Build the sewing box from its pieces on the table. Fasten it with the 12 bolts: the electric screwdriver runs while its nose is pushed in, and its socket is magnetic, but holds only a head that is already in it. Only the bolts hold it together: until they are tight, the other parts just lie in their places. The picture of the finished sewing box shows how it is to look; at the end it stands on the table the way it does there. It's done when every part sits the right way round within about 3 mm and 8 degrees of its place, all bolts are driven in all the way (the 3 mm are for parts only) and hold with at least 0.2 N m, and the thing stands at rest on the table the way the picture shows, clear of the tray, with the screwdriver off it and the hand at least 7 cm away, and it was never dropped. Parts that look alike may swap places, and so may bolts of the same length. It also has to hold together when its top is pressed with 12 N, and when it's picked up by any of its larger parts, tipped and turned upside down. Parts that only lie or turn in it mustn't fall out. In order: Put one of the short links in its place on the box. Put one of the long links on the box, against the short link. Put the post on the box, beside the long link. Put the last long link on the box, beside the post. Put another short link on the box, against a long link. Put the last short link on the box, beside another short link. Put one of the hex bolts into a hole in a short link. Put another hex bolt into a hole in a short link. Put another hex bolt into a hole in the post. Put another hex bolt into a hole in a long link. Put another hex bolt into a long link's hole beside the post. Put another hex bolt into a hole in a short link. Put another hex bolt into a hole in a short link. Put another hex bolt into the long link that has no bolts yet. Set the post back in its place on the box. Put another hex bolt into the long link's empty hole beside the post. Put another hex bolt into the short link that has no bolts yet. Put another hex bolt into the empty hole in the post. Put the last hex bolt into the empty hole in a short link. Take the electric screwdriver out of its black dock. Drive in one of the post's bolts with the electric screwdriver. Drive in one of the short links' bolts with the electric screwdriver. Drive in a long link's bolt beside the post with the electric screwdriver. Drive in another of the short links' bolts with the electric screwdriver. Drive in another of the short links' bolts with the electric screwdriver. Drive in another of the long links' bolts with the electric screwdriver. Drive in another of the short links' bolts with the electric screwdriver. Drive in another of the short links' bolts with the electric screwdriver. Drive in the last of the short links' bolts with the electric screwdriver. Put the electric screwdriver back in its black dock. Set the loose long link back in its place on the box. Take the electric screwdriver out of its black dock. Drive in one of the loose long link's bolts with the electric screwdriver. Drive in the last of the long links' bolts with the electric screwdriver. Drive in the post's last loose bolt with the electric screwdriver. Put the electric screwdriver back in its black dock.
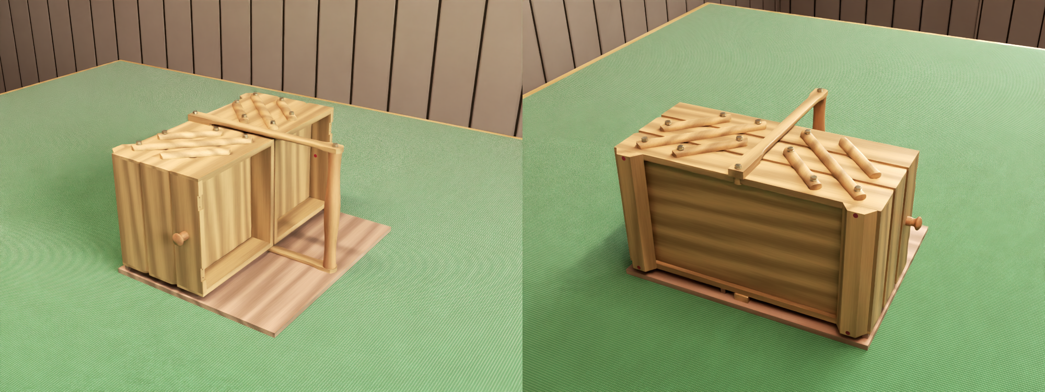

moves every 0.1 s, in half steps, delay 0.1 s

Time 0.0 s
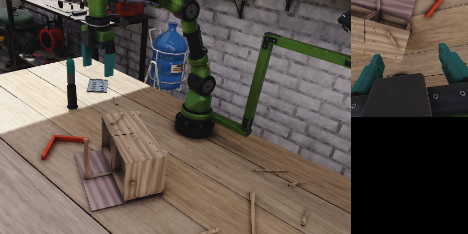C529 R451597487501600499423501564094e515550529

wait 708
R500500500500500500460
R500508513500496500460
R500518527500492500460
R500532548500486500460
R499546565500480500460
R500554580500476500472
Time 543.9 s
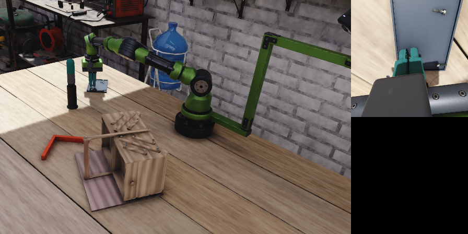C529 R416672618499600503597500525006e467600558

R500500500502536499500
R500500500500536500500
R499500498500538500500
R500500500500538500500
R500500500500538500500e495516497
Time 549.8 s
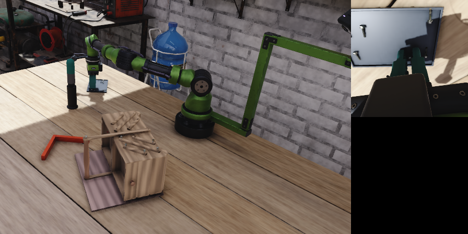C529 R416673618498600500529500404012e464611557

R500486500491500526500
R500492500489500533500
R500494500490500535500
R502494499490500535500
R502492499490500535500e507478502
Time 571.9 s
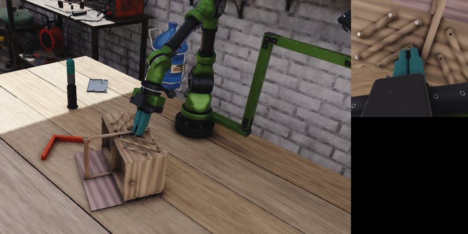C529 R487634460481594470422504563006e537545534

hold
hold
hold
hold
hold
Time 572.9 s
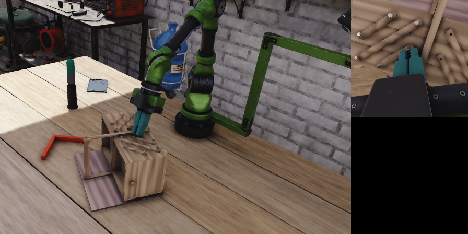C529 R487635460481593470422504563006e537545533

R498500501
hold
hold
hold
hold
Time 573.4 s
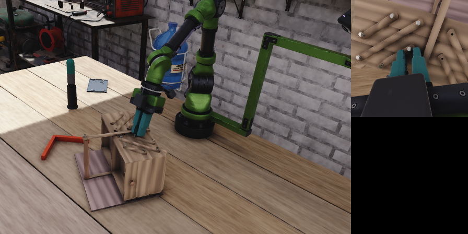C529 R487634460481593470422504563013e537545533

hold
hold
hold
hold
hold
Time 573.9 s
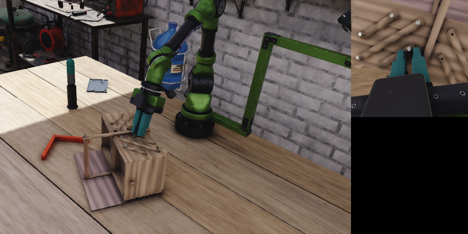C529 R487634460481594470422504563013e537545533

hold
hold
hold
hold
hold
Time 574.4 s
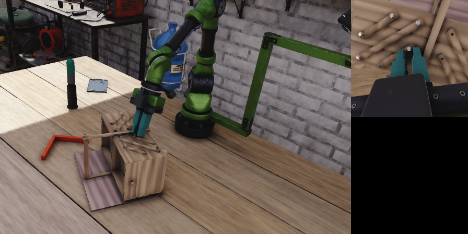C529 R487634460481594470422504563013e537545533

hold
hold
hold
hold
hold
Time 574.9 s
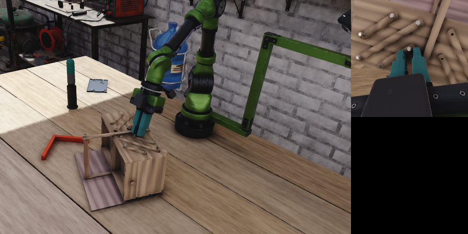C529 R487634460481594470422504563013e537545533

hold
hold
hold
hold
hold
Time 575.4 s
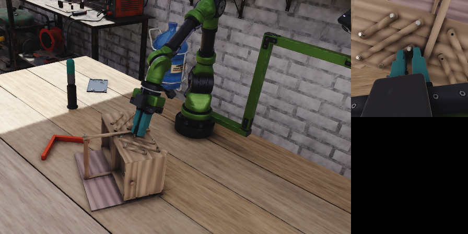C529 R487634460481594470422504563013e537545533

hold
hold
hold
hold
hold
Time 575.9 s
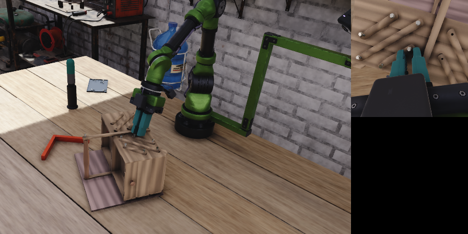C529 R487634460481594470422504563014e537545533

hold
hold
hold
hold
hold
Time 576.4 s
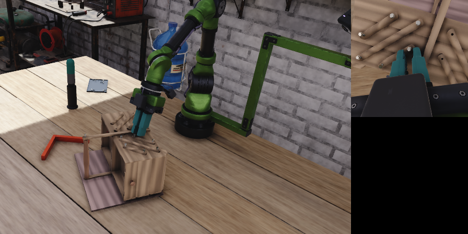C529 R487634460481594470422504563014e537545533

hold
hold
hold
hold
hold
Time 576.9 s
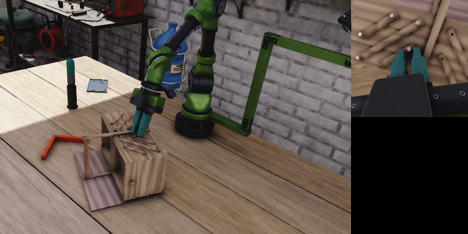C529 R487634460481594470422504563014e537545533

hold
hold
hold
hold
hold
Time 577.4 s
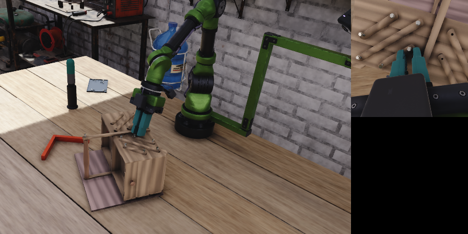C529 R487634460481594470422504563014e537545533

hold
hold
hold
hold
hold
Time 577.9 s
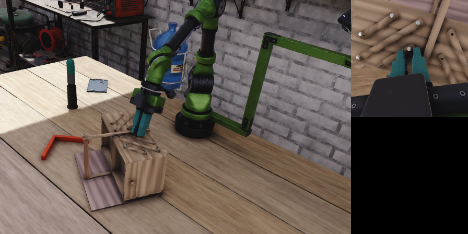C529 R487634460481594470422504563014e537545533

hold
hold
hold
hold
hold
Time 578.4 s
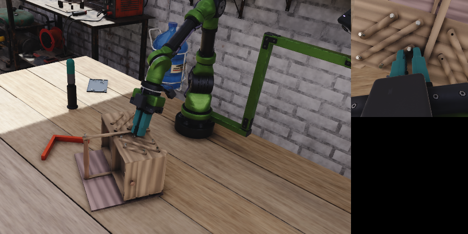C529 R487634460481594470422504563014e537545533

hold
hold
hold
hold
hold
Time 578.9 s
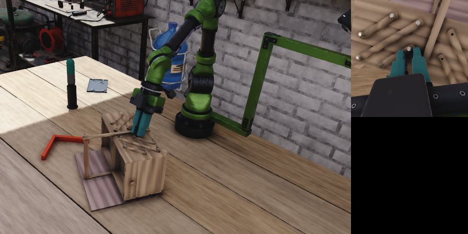C529 R487634460481594470422504563014e537545533

hold
hold
hold
hold
hold
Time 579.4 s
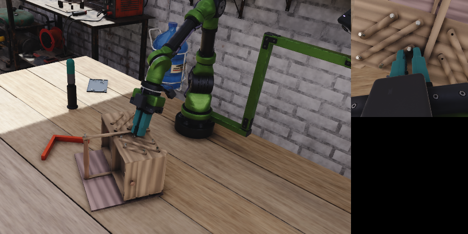C529 R487634460481594470422504563014e537545533

hold
hold
hold
hold
hold
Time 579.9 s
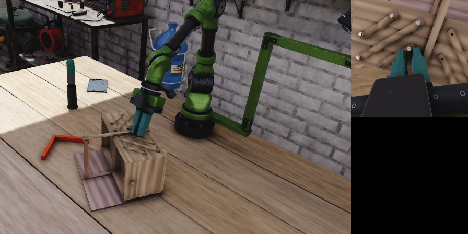C529 R487634460481594470422504563014e537545533

hold
hold
hold
hold
hold
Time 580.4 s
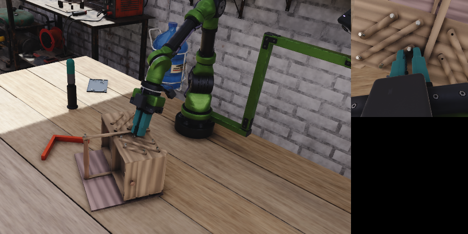C529 R487634460481594470422504563014e537545533

hold
hold
hold
hold
hold
